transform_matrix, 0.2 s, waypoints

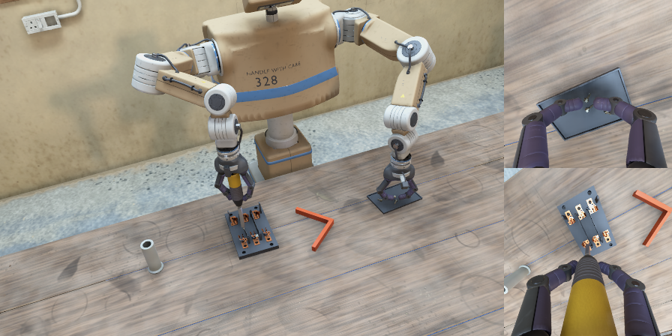R 419 -274 195, 1 1 -100, 50 87 1, 26, tips 0 -21 146, 0 21 146. L 450 228 19, 0 -1 -100, -30 -95 1, 14, tips 0 15 130, 0 -15 131. Base. Camera 1372 -416 1025, -78 16 -61, 29 95 -12
right matrix: -0.866 0.500 0.010 0.419 0.500 0.866 0.010 -0.274 -0.003 0.013 -1.000 0.195; gripper: 0.026; thumb: 0.000 -0.021 0.146; index: 0.000 0.021 0.146
left matrix: 0.953 -0.303 -0.002 0.450 -0.303 -0.953 -0.005 0.228 0.000 0.006 -1.000 0.019; gripper: 0.014; thumb: 0.000 0.015 0.130; index: 0.000 -0.015 0.131
base: 0.000 0.000 0.000

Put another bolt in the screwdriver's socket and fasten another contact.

right matrix: -0.866 0.500 0.009 0.420 0.500 0.866 0.010 -0.274 -0.003 0.013 -1.000 0.192; gripper: 0.011; thumb: 0.000 0.000 0.137; index: 0.000 -0.011 0.130
left thumb: 0.000 0.016 0.130
